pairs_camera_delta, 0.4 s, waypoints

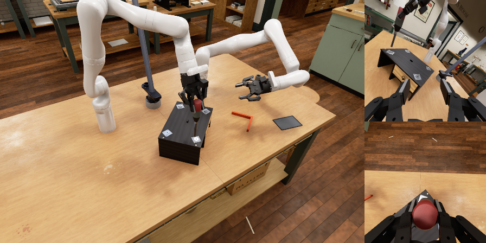R 61 -65 956, 23 91 34, -82 37 -44, 36. L 303 -157 1190, -98 20 1, -19 -93 31, 61. Camera 932, 2 -75 -66

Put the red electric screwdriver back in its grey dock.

R: position x=+18 y=-66 z=+53 rotation rx=-3.6 ry=-6.7 rz=-13.2 grip=-10 | L: position x=-21 y=-17 z=-16 rotation rx=+26.8 ry=+0.5 rz=-3.9
